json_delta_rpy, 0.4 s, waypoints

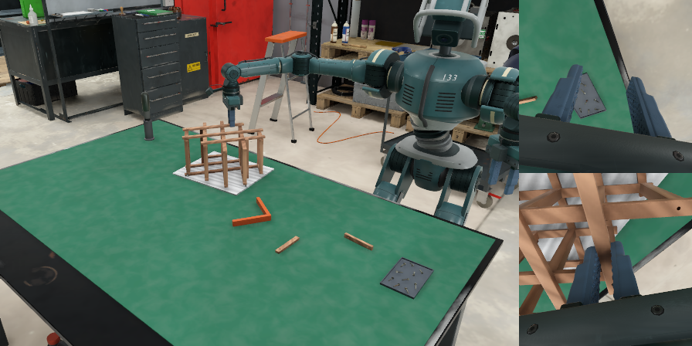R 384 -675 182, 0 0 -100, -55 -83 0, 13. L 438 340 273, 0 0 -100, 55 83 0, 46. Base. Camera 1643 535 821, -69 -58 -44, -65 76 1

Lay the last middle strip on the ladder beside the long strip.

{"right": {"position": {"x": -0.1, "y": 0.0, "z": -4.2}, "grip": 0.00}, "left": {"position": {"x": 0.0, "y": -0.1, "z": 0.2}, "rotation": {"roll": 0.0, "pitch": 0.0, "yaw": 0.1}}, "base": {"forward": 0.0, "left": -0.1, "turn_left": 0.0}}
